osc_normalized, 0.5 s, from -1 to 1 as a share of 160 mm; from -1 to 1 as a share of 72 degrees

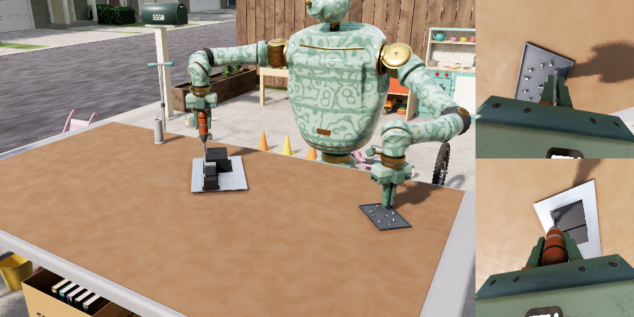R 481 -351 164, 0 0 -100, -51 86 0, 35. L 497 353 34, 0 -1 -100, -77 64 0, 7. Base. Camera 1736 634 662, -77 -51 -37, -54 84 -3

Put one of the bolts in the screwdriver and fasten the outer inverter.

[-0.004, 0.003, -0.007, 0.000, 0.000, 0.000, 1.00, 0.000, 0.000, 0.000, 0.000, 0.000, 0.000, 0.84, 0.000, 0.000, 0.000]
